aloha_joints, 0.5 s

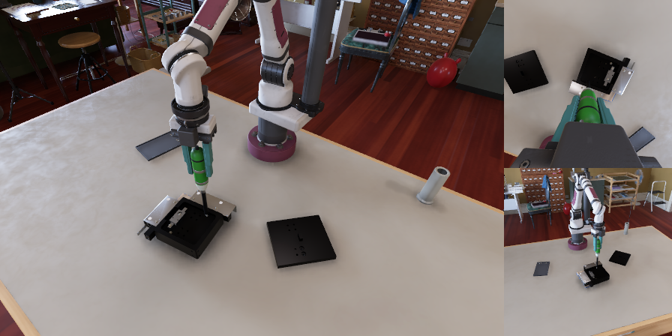R joints -8 20 99 -20 72 -37, 384 54 207, 0 -1 -100, 43 -90 1, 31. Camera 693 424 652, -59 -43 -68, -60 80 1
[-0.143, 0.351, 1.734, -0.355, 1.253, -0.640, 0.38]

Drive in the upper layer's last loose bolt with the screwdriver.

[-0.142, 0.346, 1.746, -0.353, 1.244, -0.636, 0.00]
